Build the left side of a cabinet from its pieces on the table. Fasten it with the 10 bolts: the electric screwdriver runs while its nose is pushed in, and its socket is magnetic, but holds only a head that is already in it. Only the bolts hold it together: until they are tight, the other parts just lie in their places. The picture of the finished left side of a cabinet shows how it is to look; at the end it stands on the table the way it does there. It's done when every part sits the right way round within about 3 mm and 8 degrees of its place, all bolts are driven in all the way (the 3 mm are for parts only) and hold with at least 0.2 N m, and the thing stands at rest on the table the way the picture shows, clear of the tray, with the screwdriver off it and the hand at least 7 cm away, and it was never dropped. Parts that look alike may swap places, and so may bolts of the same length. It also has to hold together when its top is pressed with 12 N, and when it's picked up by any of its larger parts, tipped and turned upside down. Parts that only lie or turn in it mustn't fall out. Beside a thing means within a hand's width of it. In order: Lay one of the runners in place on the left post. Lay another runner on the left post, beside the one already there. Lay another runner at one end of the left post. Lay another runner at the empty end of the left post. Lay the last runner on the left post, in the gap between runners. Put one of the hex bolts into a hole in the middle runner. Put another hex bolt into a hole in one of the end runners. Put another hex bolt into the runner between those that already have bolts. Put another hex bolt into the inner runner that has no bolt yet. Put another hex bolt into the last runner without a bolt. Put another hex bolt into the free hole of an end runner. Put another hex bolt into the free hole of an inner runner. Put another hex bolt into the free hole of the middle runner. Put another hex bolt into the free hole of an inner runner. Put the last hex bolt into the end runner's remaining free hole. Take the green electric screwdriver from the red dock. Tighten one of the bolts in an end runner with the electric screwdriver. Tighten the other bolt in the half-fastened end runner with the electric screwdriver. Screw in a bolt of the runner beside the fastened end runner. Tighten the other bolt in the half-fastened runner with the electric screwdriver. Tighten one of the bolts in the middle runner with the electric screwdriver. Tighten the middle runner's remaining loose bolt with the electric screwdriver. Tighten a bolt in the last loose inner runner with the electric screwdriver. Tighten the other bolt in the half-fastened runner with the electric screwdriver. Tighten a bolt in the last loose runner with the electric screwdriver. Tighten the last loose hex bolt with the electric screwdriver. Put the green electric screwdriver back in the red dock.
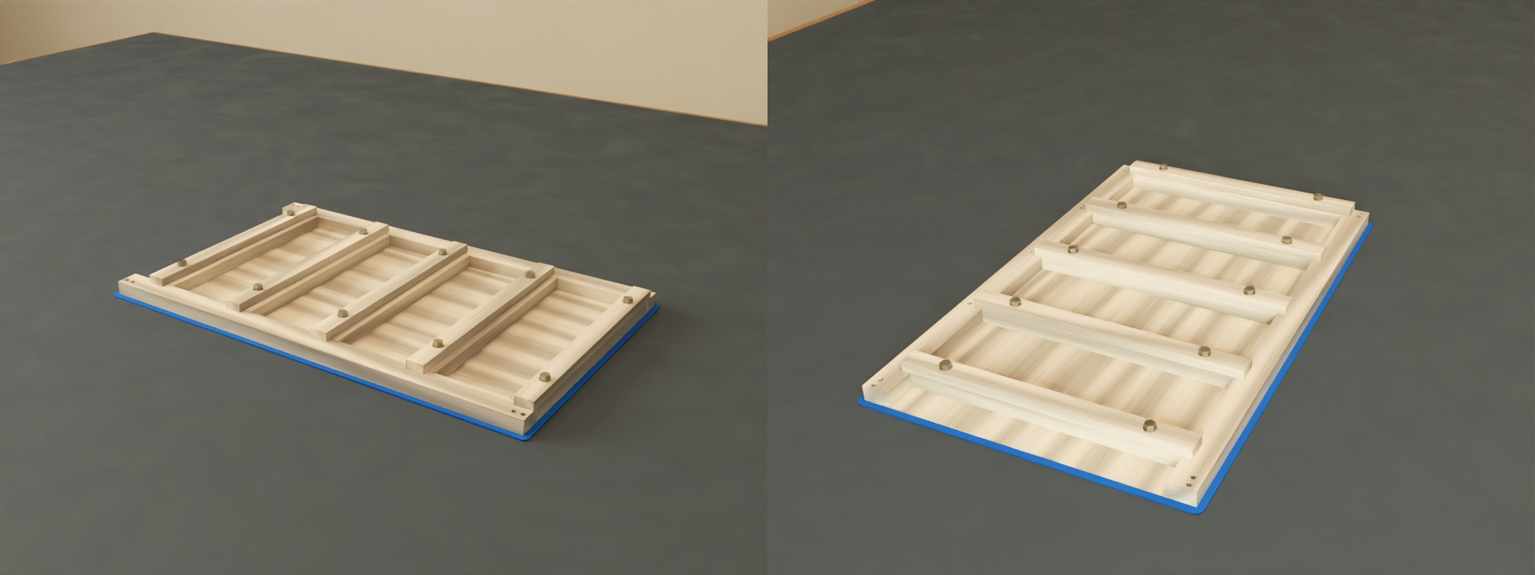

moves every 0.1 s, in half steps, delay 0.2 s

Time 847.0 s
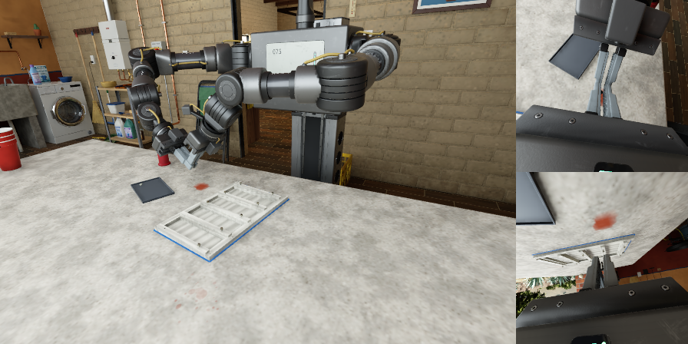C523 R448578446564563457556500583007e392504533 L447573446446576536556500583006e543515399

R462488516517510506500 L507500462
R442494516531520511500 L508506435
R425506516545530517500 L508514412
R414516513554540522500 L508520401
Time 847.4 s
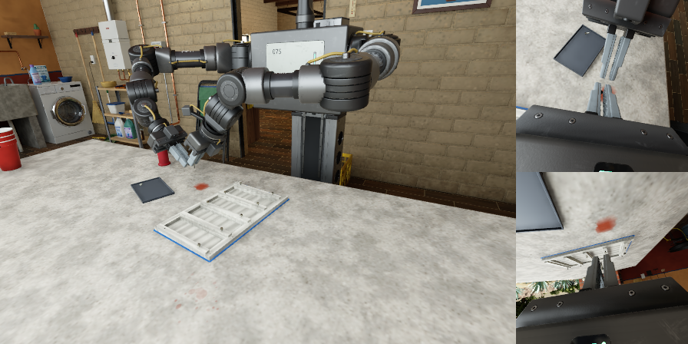C523 R442576448561568459559495580007e391502534 L448573441446576536556500583006e544515398

R408522513557548528500 L509524397
R405524516557552531500 L509524397e510492493
R405524516551554534500 L509528397499500499500
R407522515545556537500 L507530405
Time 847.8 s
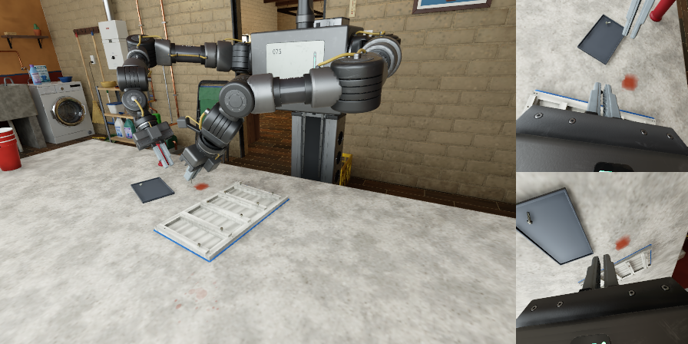C523 R425579451539588473581481555007e393493530 L450577422446576536556500583006e549515395

R410520515541556538500 L505534421
R419512510533548535500 L503530443
R443508506521534527500 L503524469
R466504506513522518500 L501516487
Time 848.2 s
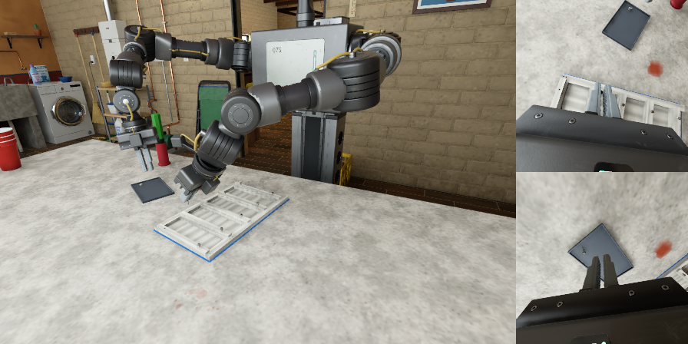C523 R407583455511599492598491516007e397487517 L451583404446576536556500583006e548514396

R484502504 L500506497500500500500
hold
hold
hold
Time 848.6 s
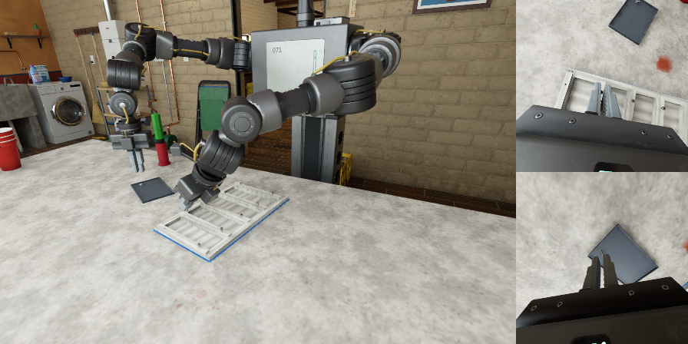C523 R401584456500600500600500503007e400487511 L451586401446576536556500583006e547516397

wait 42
L501502501
L504506501
L503508500
L500508500
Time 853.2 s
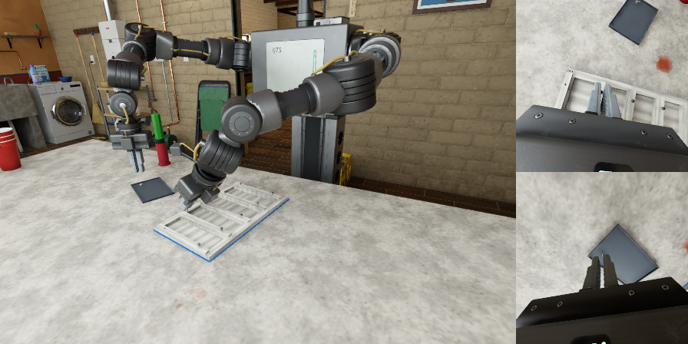C523 R401584456500600500600500503007e400487510 L451586401446576536556500583006e547516397

L500506500
R500500500 L500504500
L500502500
L500502503
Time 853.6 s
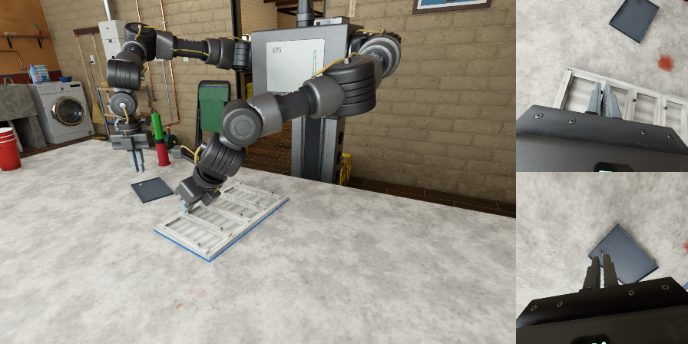C523 R401584456500600500600500503007e400487510 L451588401446576536556500583006e547517397

L499502504
L497502503
L499504501
L500506500
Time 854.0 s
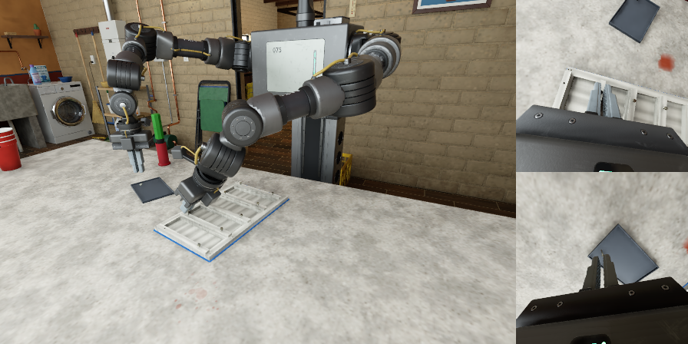C523 R401584456500600500600500503007e400487510 L451588401446576536556500583006e547517397

L501504499
hold
hold
hold
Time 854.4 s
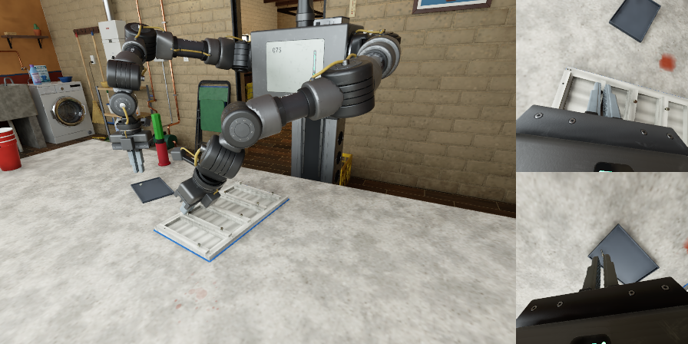C523 R401584456500600500600500503007e400487510 L451589402446576536556500583006e546517398

hold
hold
hold
hold
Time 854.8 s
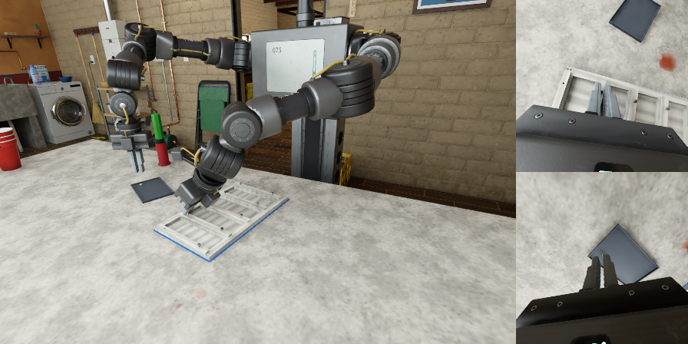C523 R401584456500600500600500503007e400487510 L451589401446576536556500583006e546518398

hold
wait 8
L500502500
L500504500
L500506500500500500515
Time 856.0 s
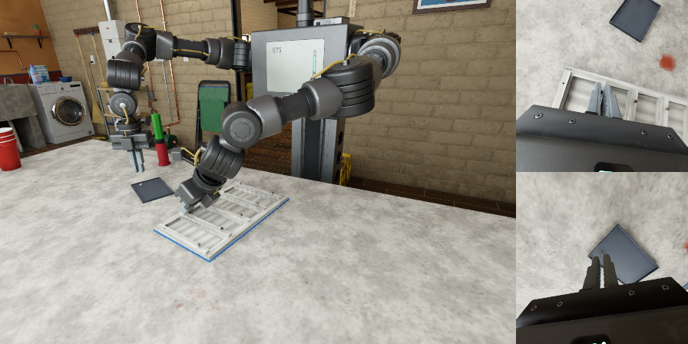C523 R401584456500600500600500503007e400487510 L451589401446576536556500583006e546517398

L500504500500500500505
hold
hold
hold
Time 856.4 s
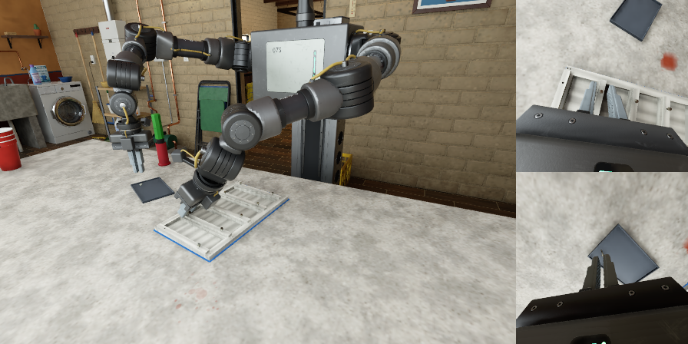C523 R401584456500600500600500503007e400487510 L451590401446576536556500583021e546518398

hold
R500504500
R500512497
R501522493500498500500 L501498501
R501532487500496500500 L503492500
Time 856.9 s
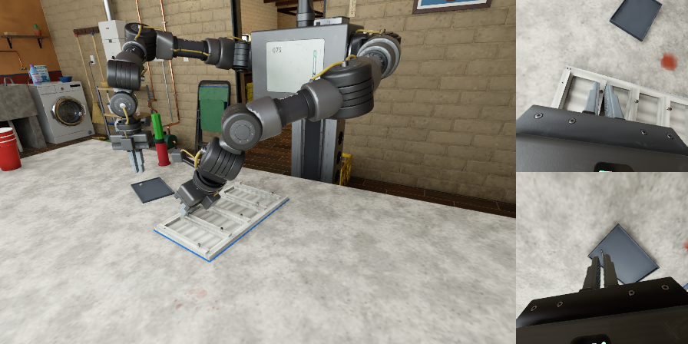C523 R401585456500600500600500503007e400487510 L451590401446576536556500583011e546518398

R501538487500496500500 L503484497
R500536492500496500500 L504476496
R501530496 L504474499
R500520497 L504478499
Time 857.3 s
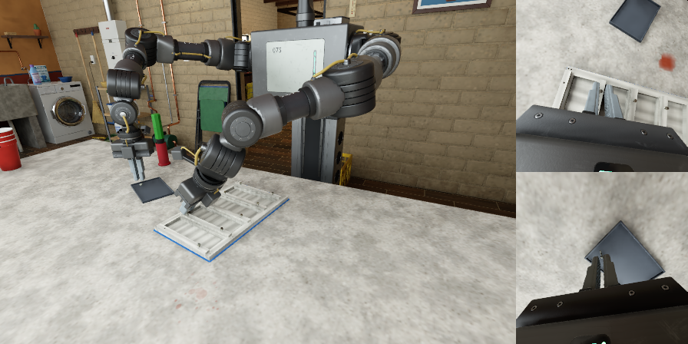C523 R401591453500600500600500505007e401491507 L451588401446576536556500583011e546517397

R500512500 L503486500
hold
hold
hold
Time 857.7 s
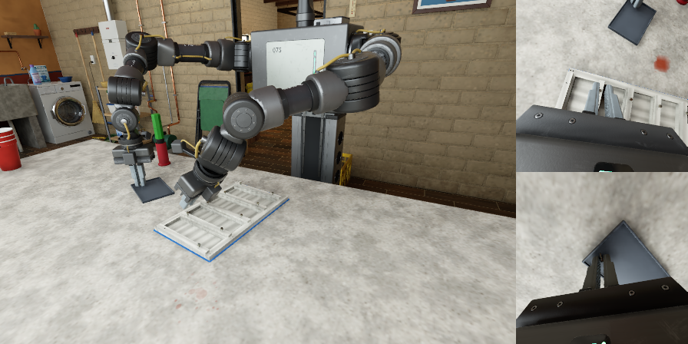C523 R401595453500600500600500506007e402494506 L452584401446576536556500583011e548515396

R500500500500500500492
hold
hold
hold
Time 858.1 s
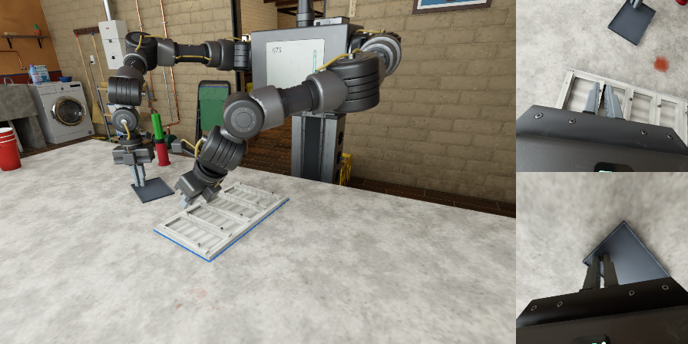C523 R401595453500600500600500506007e402494506 L452584401446576536556500583011e548515396

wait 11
R500498500
R501494499
R503490497
R508488494
R514492491
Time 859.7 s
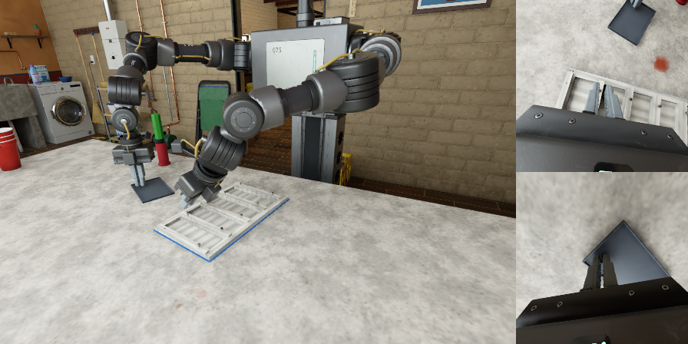C523 R401594453500600500600500506006e402494506 L452584401446576536556500583011e548515396

R515502490
R511510491
R506512494
R501508499
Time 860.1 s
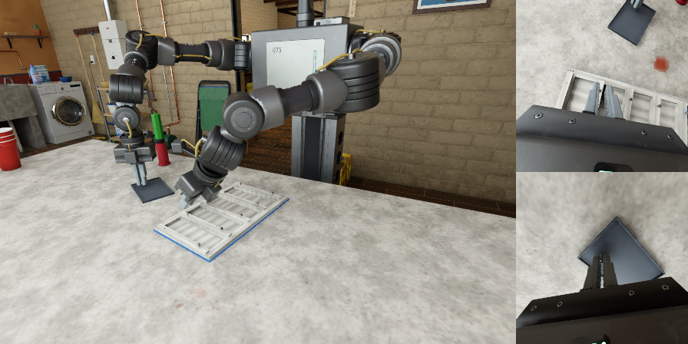C523 R403594451500600500600500506006e402493505 L452584401446576536556500583011e548515396

hold
hold
hold
hold
hold
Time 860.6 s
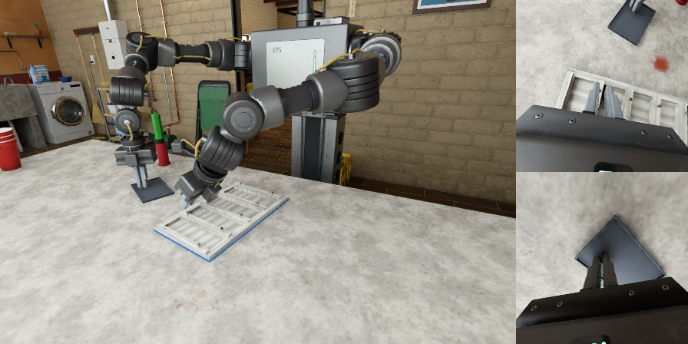C523 R403595451500600500600500506006e403494504 L452584401446576536556500583011e548515396

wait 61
R500500500500500500514
R500500500500500500503
R500498500
R500492500
R500484503
R501472510
R500468517
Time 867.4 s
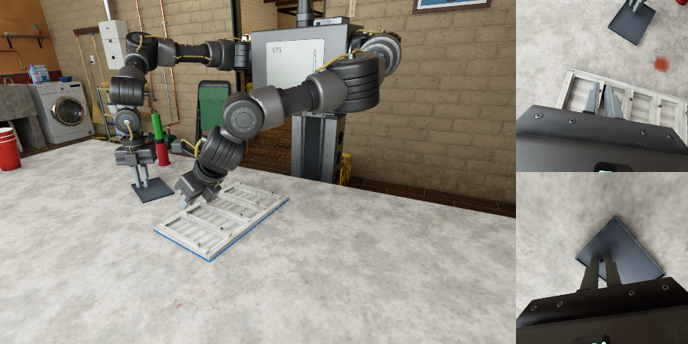C523 R403595451500600500600500506008e403494504 L452584401446576536556500583011e548515396

R500470520
R500480517
hold
hold
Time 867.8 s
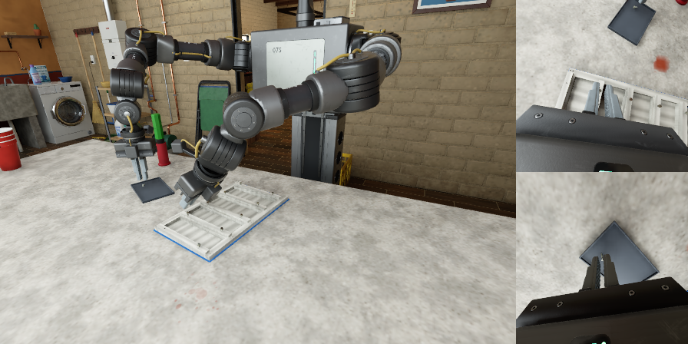C523 R403589454500600500600500506008e401490508 L452584401446576536556500583011e548515396

hold
hold
hold
hold
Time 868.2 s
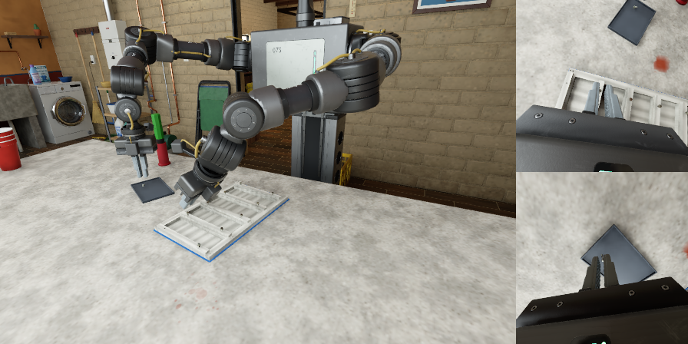C523 R404588455500600500600500506008e401489509 L452584401446576536556500583011e548515396

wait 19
R500504500
R499514501500502500500
R499524501500504500500
R499532501500506500500
R499532501
R500524503
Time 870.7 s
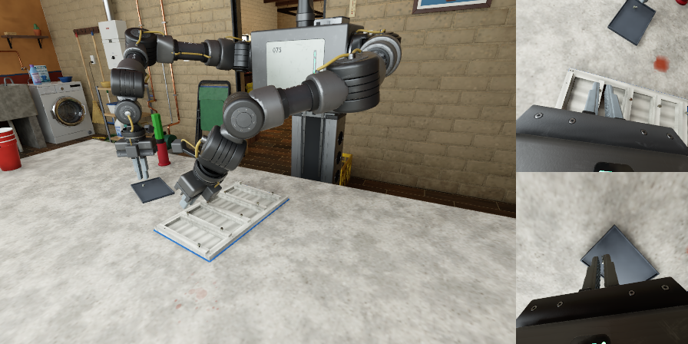C523 R403591455500600500600500505008e401491508 L452584401446576536556500583011e548515396

R501514501500502500500
hold
hold
hold
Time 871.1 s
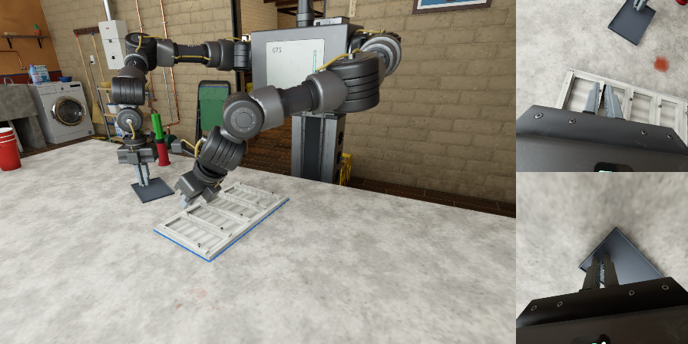C523 R403595455500600500600500502008e401494508 L452584401446576536556500583011e548515396

R500502500500500500492
hold
hold
hold
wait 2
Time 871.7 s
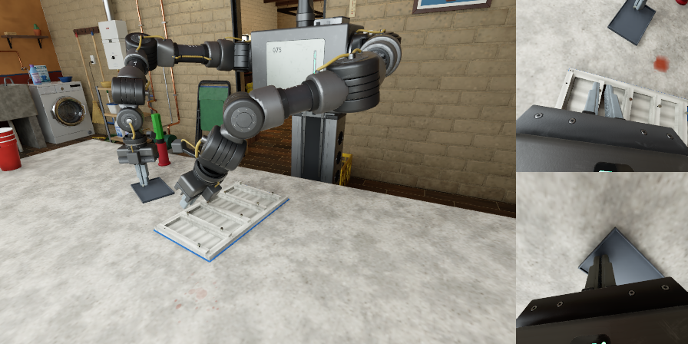C523 R403595455500600500600500502002e401495508 L452584401446576536556500583011e548515396

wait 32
R500500500 L500498506
R500492500500498500500 L500494517501500501500
R508480497497494497500 L499488535503500506500
R525466494490484487500e492476523 L502476558507500510500
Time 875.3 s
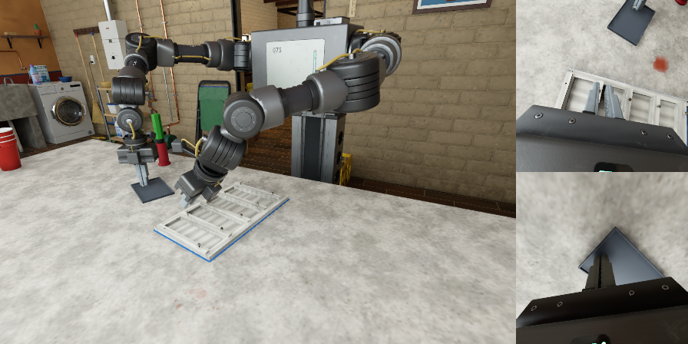C523 R403595455500600500600500502002e401495508 L452584402446576536556500583011e548515396

R548462491483472477500 L503466579509500514500
R569466487470458468500 L503460590509500514500e541518484
R585472483462448462500 L502458598510500515500
R592476484455444461500 L501460596511500514500
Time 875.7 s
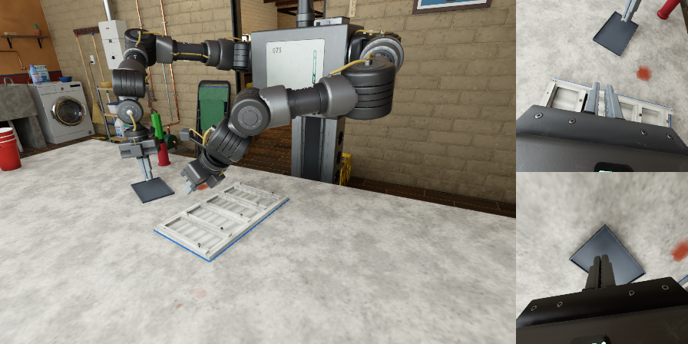C523 R410589453510599492598491516002e399491512 L452579414441571539556500583011e554518394

R593474482450446462500 L501464593511500514500
R593472482445450465500 L498466588510502515500
R592470484439452468500 L496474581507502513500
R585470485438458472500 L488486564506500508500e490516507
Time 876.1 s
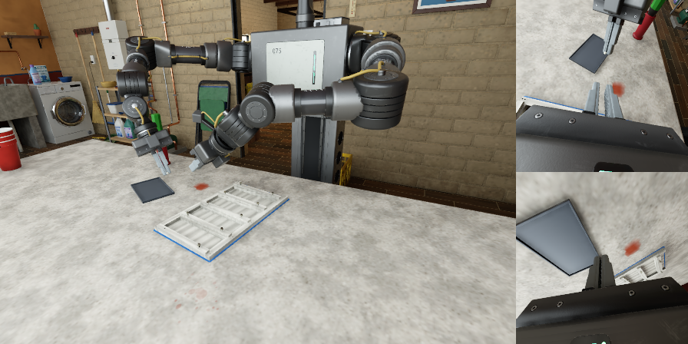C523 R428584450541587472581480555002e394495524 L453571433435562544556500583011e560522392

R575472487442464476500e493544535 L483500548504500504500
R557478491456474482500 L483508526503500503500
R537486494472484489500 L489508511
R518496498
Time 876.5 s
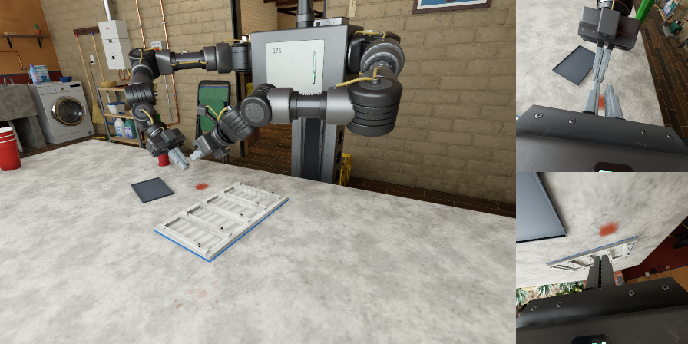C523 R444578447564564457559495580002e391505534 L450569445432557546556500583011e558526394

hold
hold
hold
hold
hold
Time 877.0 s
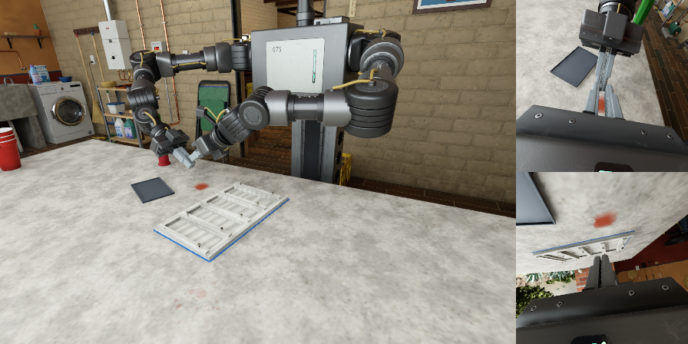C523 R447577446568558455555500583002e391507535 L449570446431556546556500583011e557527395

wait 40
L496504501
L490510504501500501500
L489512506
L492510506501500501500
L494504503
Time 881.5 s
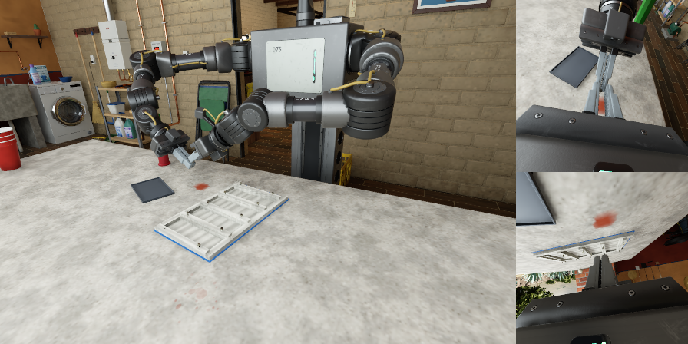C523 R447577446568558455555500583002e391507535 L448571446431556546556500583011e556528395

hold
hold
L500500500500500500489
hold
hold
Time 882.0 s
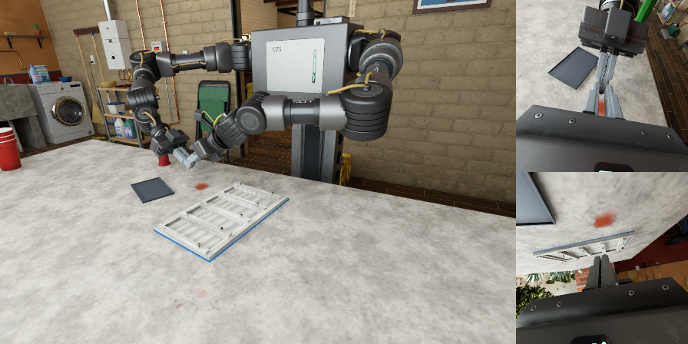C523 R447577446568558455555500583002e391507535 L447572447431555547556500583011e555529396

hold
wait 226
R501500501499500499514
R501500501499500499507
hold
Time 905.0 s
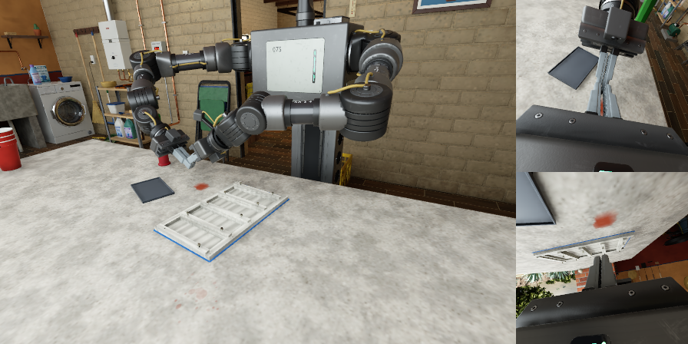C523 R447577446568558455555500583002e391507535 L447572447431555547556500583006e555529396

hold
hold
R493496504 L504498496
R485490510503502500500 L506498489499498499500
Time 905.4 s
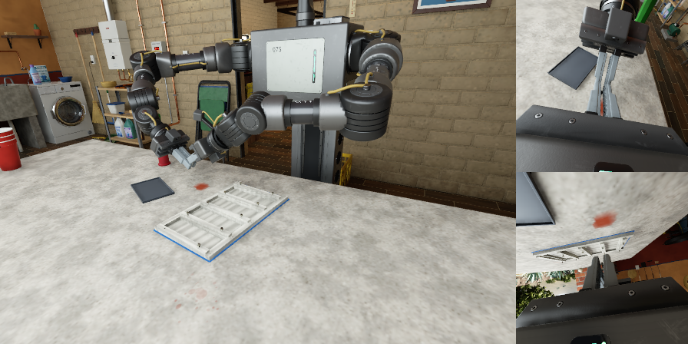C523 R447577446568557454555500583007e391508536 L447572447431555547556500583006e555529396

R465480519513510496500 L501500467499492493500
R451470527527520490540 L498504445498486484500
R431464536545532483540 L491512415497476475500
R422462539558542478540 L485520398496470470500
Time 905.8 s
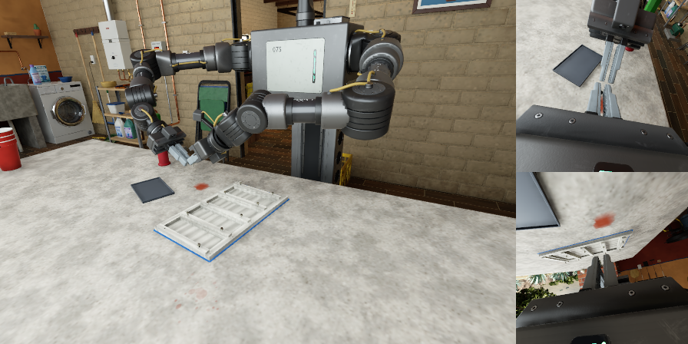C523 R443575449567558455559494581007e391506538 L447572442431557544553498585006e556528395

R417460541564550476540 L484524391493466470500
R415458543566554476531 L484524391491466472500e462458510
R415458543565556477500 L485522390491464475500
R413460543566558478500 L484522388491462475500
